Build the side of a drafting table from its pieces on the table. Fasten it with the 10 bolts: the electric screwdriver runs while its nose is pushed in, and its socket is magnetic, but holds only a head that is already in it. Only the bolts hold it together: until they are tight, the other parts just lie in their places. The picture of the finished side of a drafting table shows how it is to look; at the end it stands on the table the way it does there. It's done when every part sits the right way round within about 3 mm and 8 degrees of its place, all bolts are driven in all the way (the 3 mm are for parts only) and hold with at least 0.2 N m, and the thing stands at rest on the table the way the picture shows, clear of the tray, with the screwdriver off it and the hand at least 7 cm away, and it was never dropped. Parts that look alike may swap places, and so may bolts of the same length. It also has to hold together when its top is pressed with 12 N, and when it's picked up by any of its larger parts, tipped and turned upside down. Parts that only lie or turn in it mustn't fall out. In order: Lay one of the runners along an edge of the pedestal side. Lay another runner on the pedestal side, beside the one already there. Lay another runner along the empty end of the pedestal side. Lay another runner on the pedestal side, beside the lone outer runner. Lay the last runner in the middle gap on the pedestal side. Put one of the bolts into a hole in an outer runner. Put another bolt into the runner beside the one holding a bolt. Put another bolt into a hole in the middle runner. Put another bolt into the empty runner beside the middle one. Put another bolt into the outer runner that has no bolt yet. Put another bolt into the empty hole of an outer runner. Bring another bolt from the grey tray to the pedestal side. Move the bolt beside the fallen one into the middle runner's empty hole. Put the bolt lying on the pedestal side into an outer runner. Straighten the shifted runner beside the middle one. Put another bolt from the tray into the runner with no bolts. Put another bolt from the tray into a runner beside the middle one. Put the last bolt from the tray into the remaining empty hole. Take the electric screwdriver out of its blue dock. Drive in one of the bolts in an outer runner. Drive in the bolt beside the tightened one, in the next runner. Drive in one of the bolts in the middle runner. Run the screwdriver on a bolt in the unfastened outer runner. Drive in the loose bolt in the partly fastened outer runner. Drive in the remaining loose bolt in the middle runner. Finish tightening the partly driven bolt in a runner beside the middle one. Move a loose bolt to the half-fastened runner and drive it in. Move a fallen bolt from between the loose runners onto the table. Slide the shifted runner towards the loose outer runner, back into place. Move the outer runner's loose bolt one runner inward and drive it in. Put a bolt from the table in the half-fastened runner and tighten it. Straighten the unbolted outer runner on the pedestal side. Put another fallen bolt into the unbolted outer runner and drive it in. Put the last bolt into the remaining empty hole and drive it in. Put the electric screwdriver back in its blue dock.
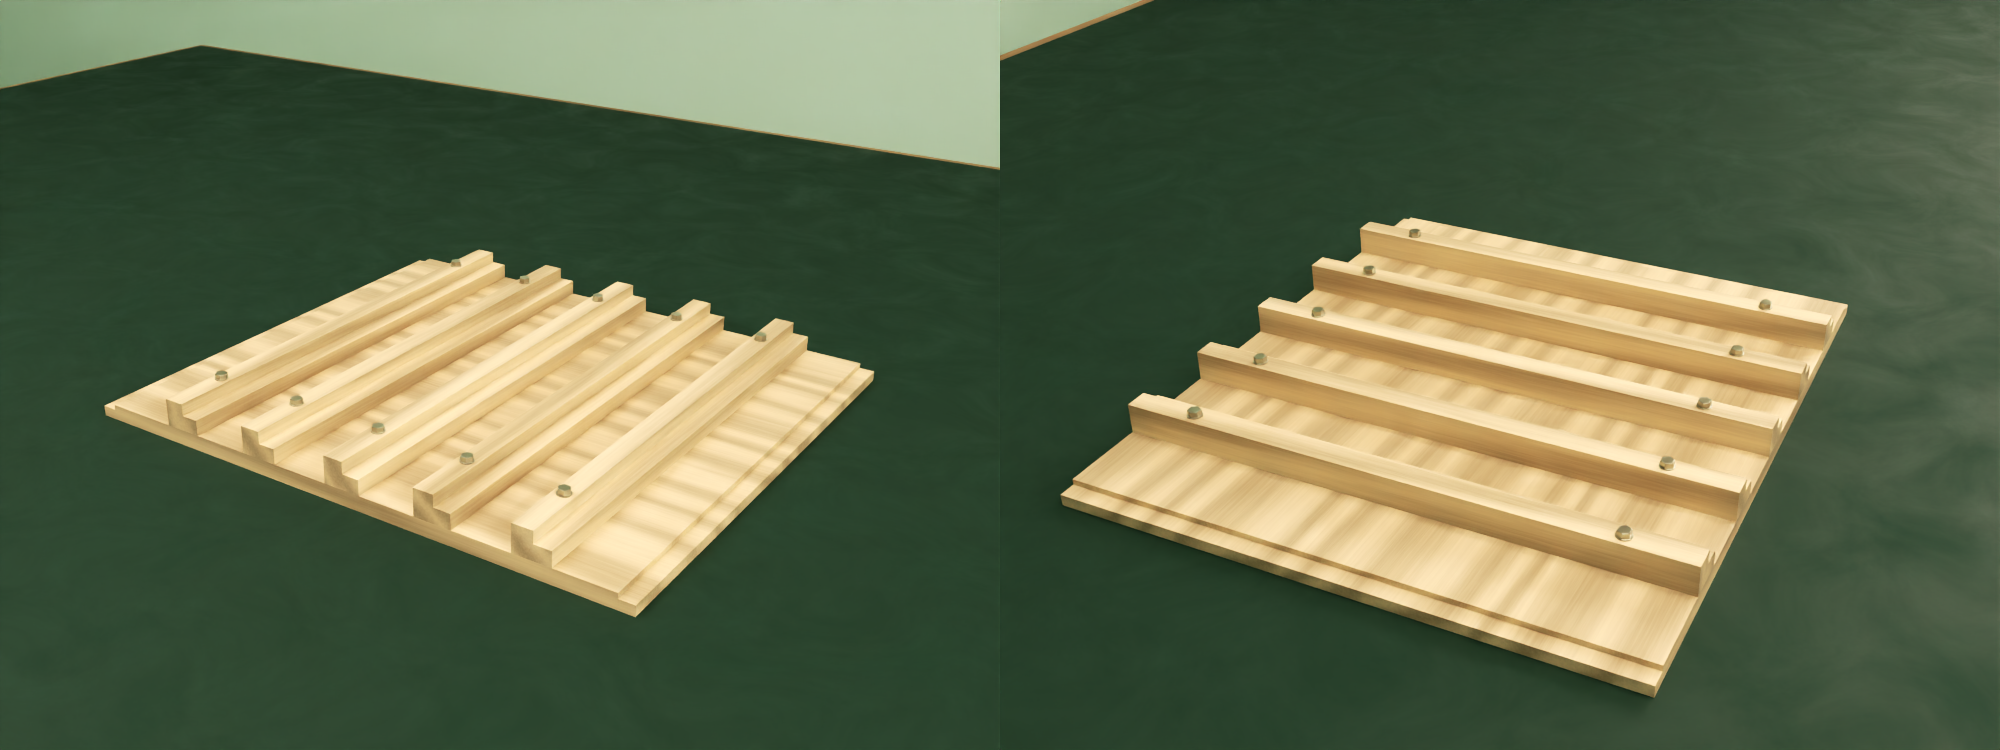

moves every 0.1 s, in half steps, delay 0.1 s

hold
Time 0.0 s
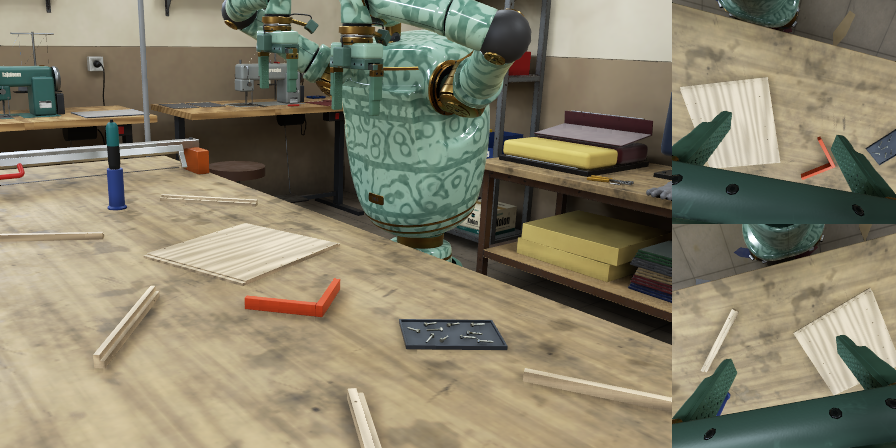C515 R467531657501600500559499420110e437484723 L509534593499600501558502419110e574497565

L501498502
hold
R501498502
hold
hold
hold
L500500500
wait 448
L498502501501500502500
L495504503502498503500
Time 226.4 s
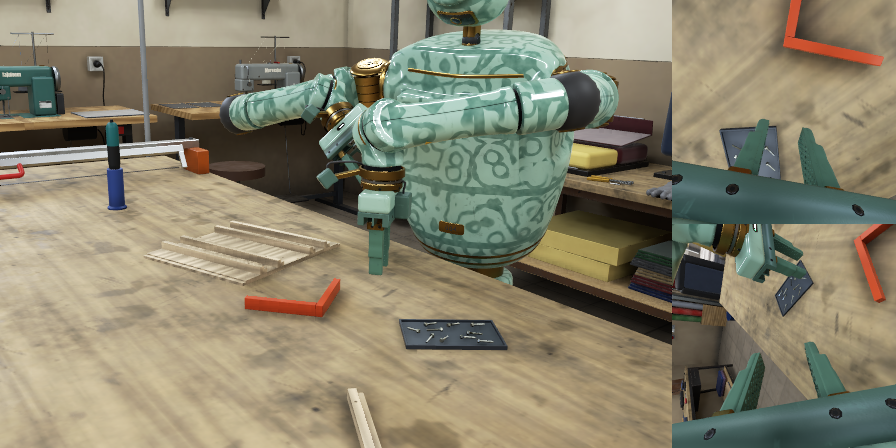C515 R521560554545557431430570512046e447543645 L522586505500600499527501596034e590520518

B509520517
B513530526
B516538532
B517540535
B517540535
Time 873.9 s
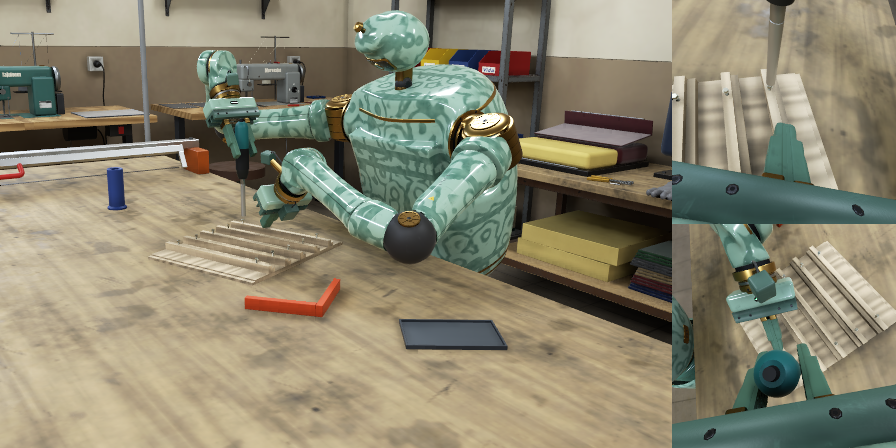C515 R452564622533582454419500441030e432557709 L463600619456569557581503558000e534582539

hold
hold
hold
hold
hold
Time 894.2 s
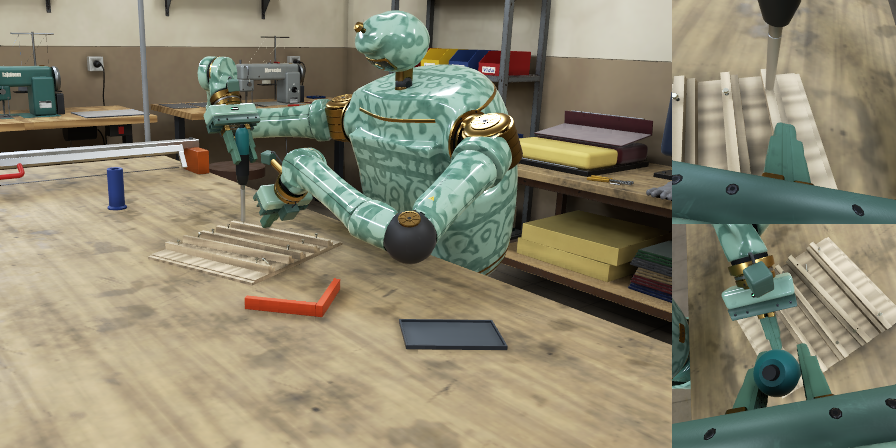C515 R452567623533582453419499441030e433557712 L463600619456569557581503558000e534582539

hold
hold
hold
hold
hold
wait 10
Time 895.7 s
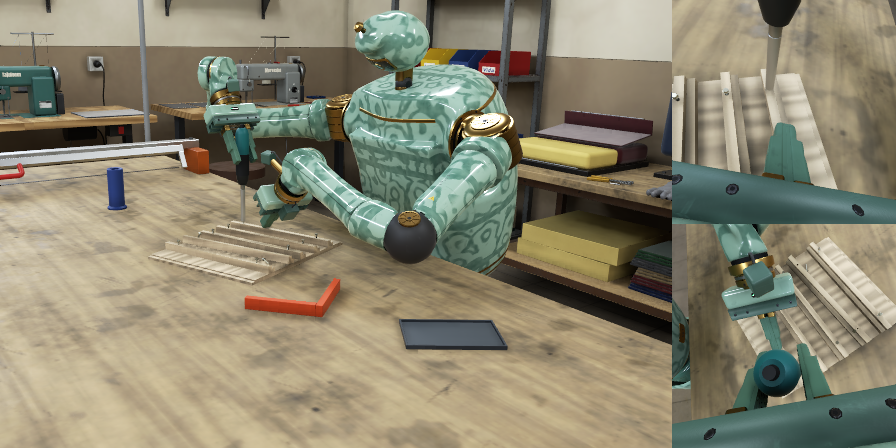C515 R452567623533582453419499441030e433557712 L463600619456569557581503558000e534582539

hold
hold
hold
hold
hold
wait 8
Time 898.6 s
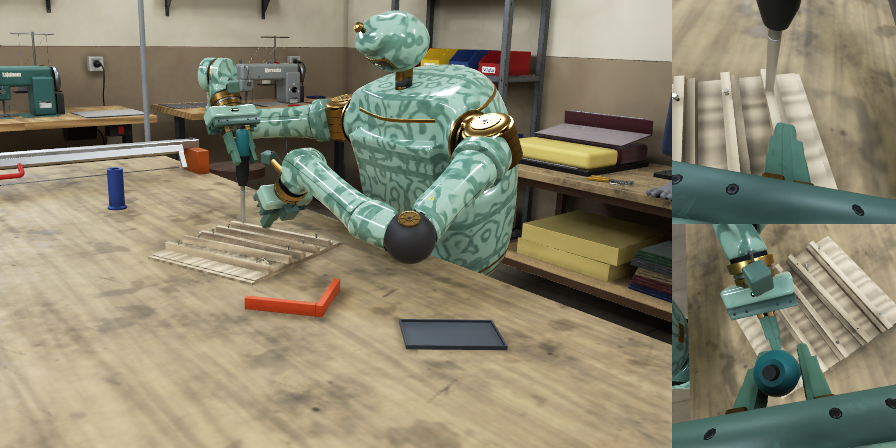C515 R452568623533582453419499441030e433557712 L463600619456569557581503558000e534582539

hold
hold
hold
hold
hold
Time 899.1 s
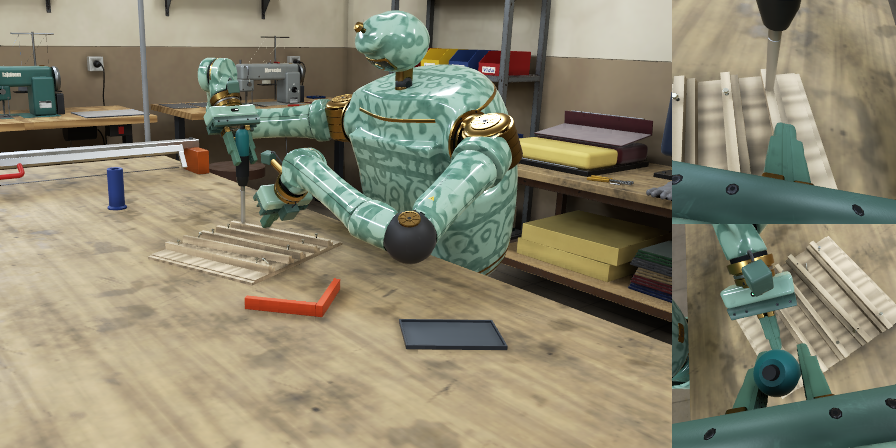C515 R452568623533582453419499441030e433557712 L463600619456569557581503558000e534582539

hold
hold
hold
hold
hold
R498506501
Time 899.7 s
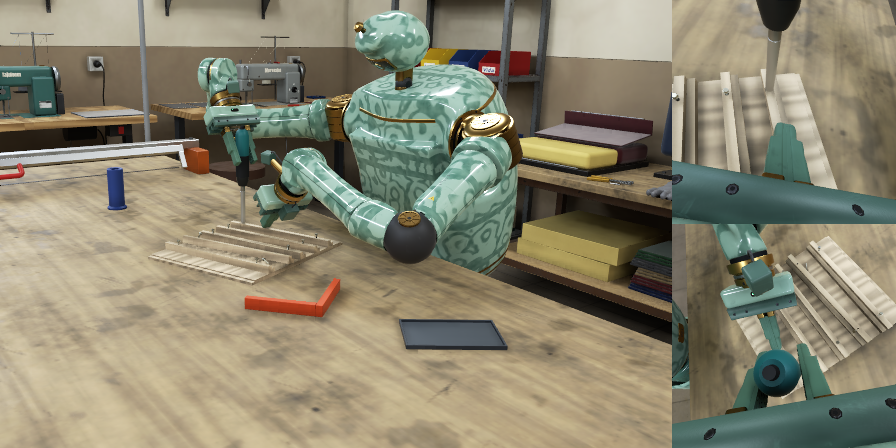C515 R452568623533582453419499441030e433557712 L463600619456569557581503558000e534582539

hold
R499508498
hold
R499506498
hold
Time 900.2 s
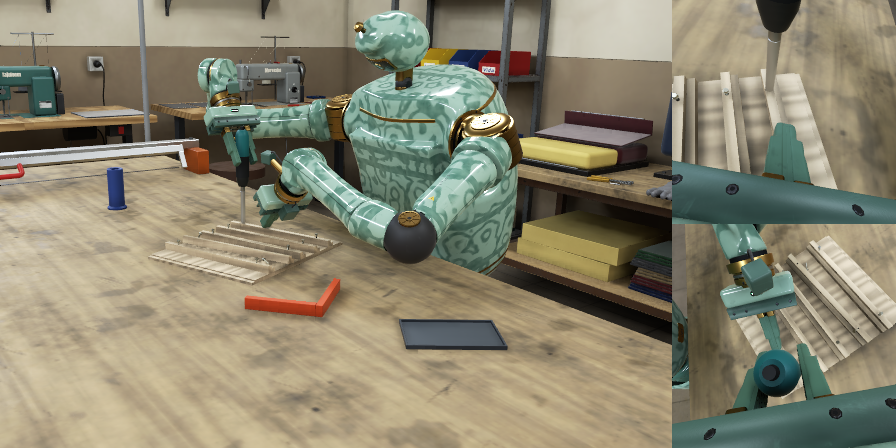C515 R452568623533582453419499441030e433557712 L463600619456569557581503558000e534582539

hold
hold
hold
hold
Re499492506
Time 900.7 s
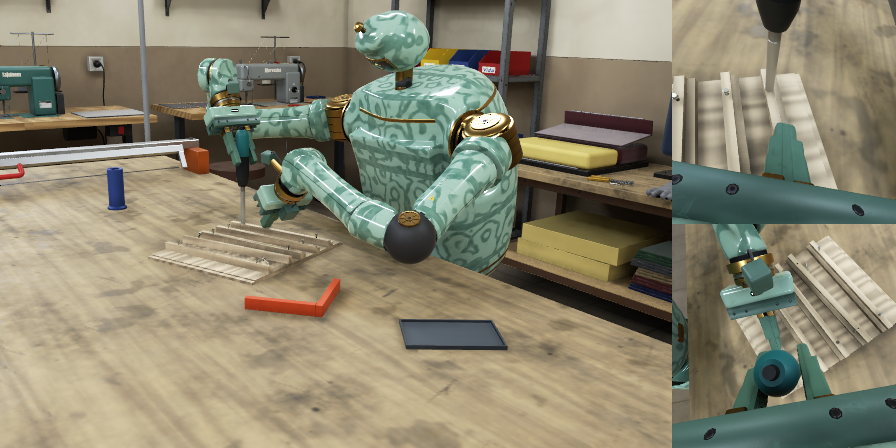C515 R452568623533582453419499441030e433557712 L463600619456569557581503558000e534582539

hold
hold
hold
R500506500
hold
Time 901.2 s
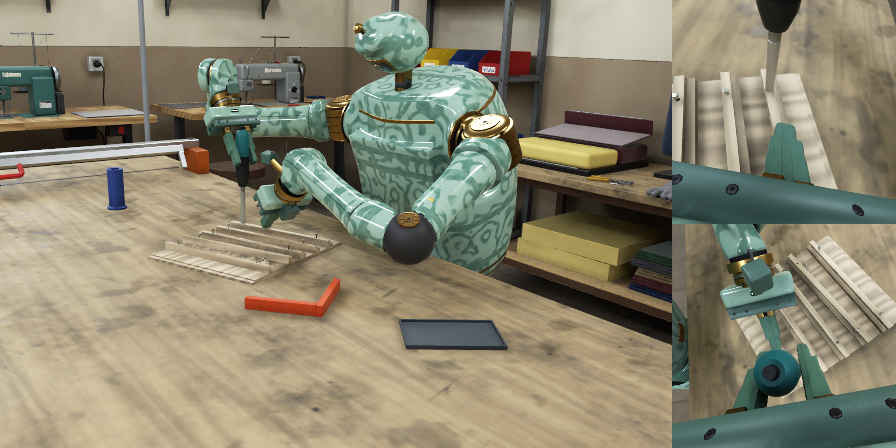C515 R452568623533582453419499441030e433556713 L463600619456569557581503558000e534583538

hold
R499506498
hold
hold
hold
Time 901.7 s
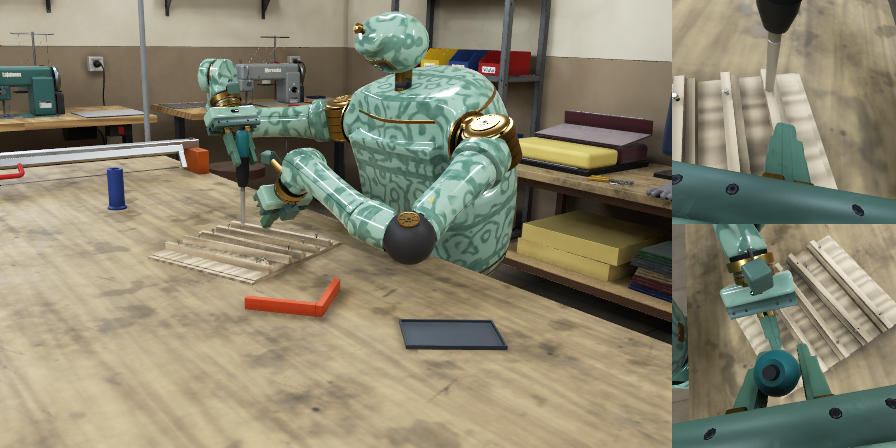C515 R452568623533582453419499441030e433556713 L463600619456569557581503558000e534583538

hold
hold
hold
hold
hold
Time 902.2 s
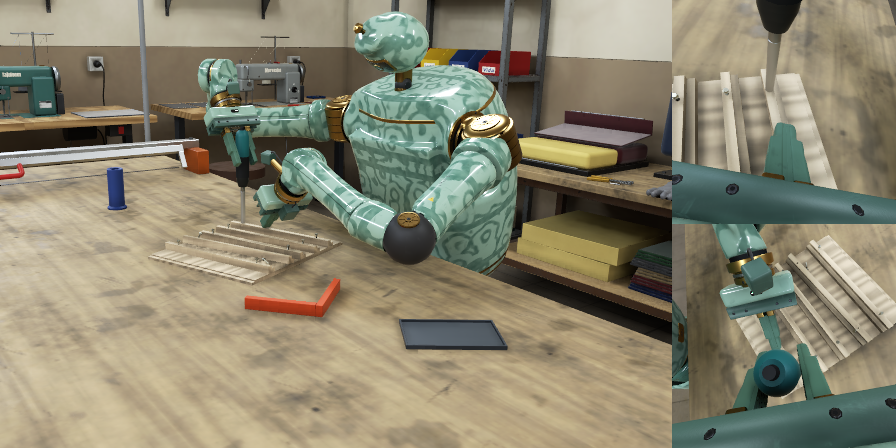C515 R452568623533582453419499441030e433556713 L463600619456569557581503558000e534583538

R499500498
R499494498
R499484498
R497472499
R496466493 L501512502
R491472487 L502504499
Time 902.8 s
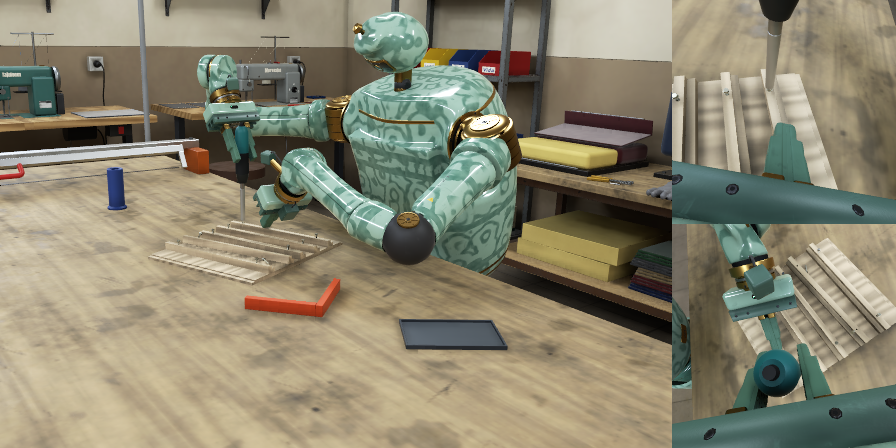C515 R452565622533582454419499441030e432554712 L463600619456569557581503558000e534583538

R480484467 L499494496
R473492453 L493482490
R474500455 L481478472
R480502467 L473488453
R490506485 L473500453
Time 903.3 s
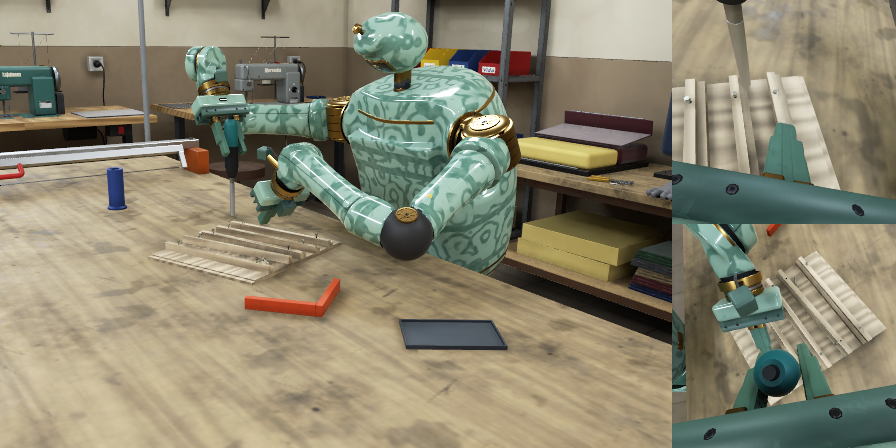C515 R447562614533582454419500441030e430552703 L461598616457571557581502558000e533580538

R497508495 L478508464
R501508502 L489514481
R501506502 L497518492
L500516500
L501514502
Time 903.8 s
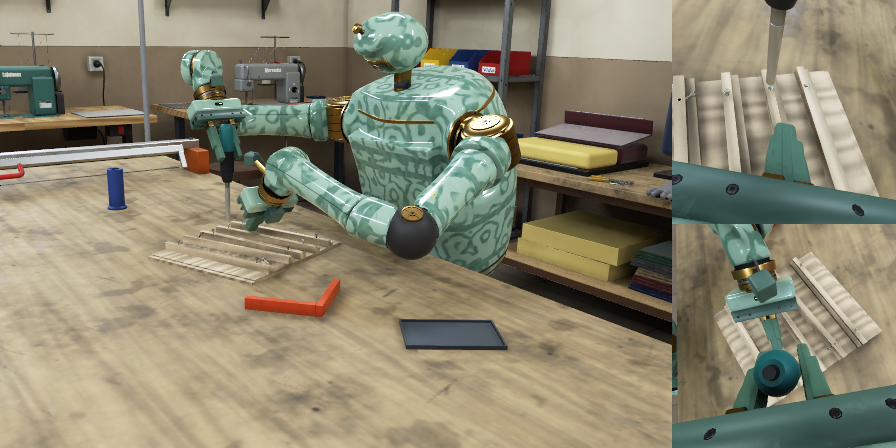C515 R445564612533582453419499441030e430553702 L457600608457571557581502558000e535579536

L501514502
L501516502
L501518502
hold
hold
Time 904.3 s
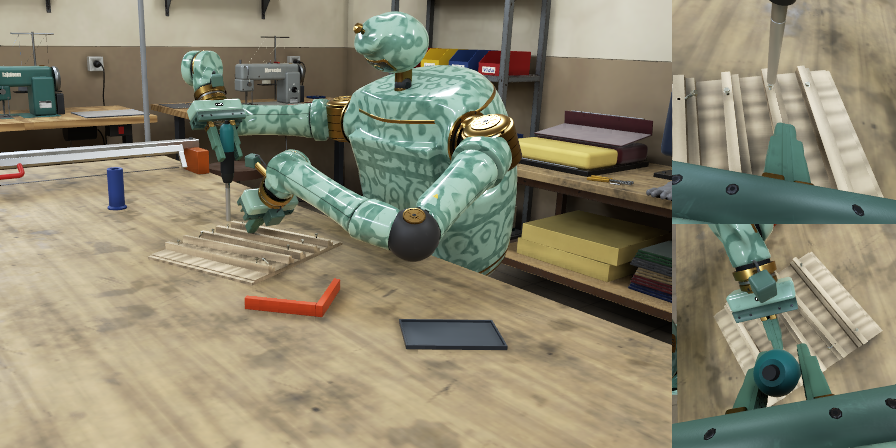C515 R445564612533582453419499441030e430553702 L457600608456570557581503558000e535580536

hold
hold
hold
hold
hold
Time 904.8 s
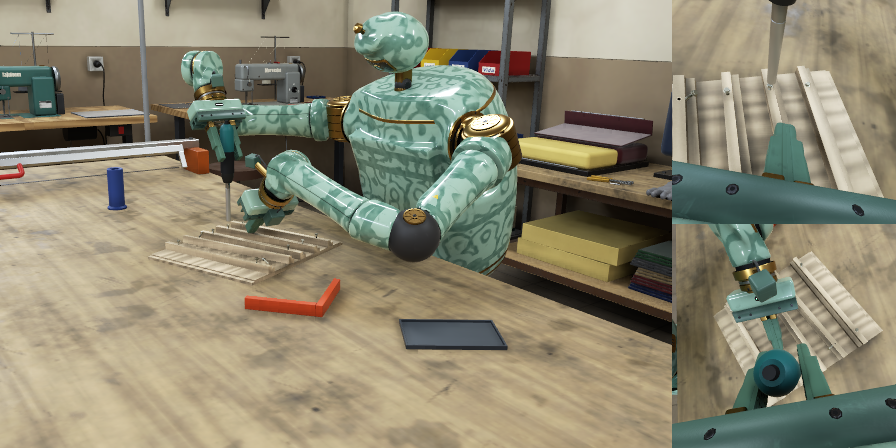C515 R445564612533582453419499441030e430553702 L457600608456569557581503558000e535580536

hold
hold
hold
hold
hold
